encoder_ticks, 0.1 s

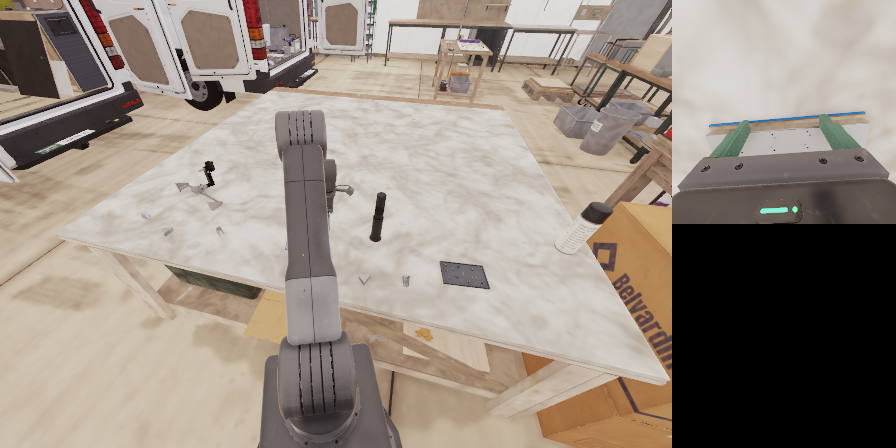R joints 1 62 62 0 56 -81, 687 -81 44, 0 0 -100, -99 17 0, 100. Torso joints 449. Base. Camera -85 -11 736, 72 -10 -68, -13 -99 0
2064,2758,2752,2047,2682,1123,100,449,0,0,2048

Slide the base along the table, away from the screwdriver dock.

2062,2772,2754,2047,2665,1122,100,449,0,0,2048
